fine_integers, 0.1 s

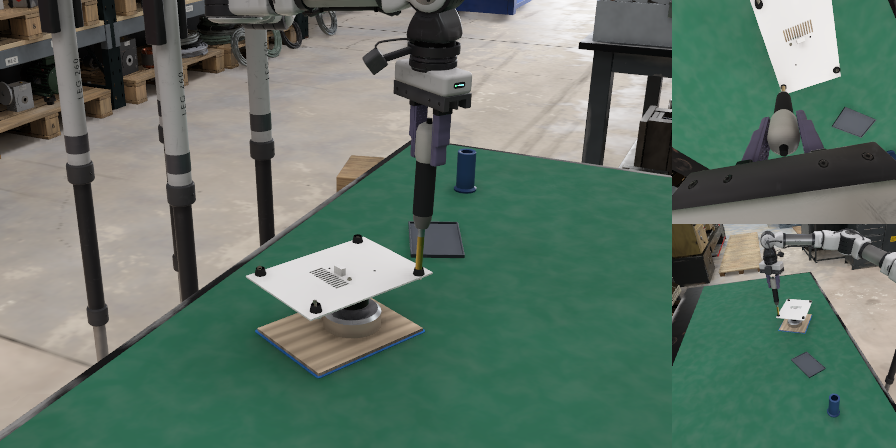R 741 -386 284, -1 -2 -100, -87 50 0, 35. Base. Camera 1157 -1436 670, -43 81 -40, 88 47 -1
74101,-38576,28376,15651,-27021,133,3460,0,0,0

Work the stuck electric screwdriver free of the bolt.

74168,-38544,28489,15713,-27115,221,2463,-4,-2,-3
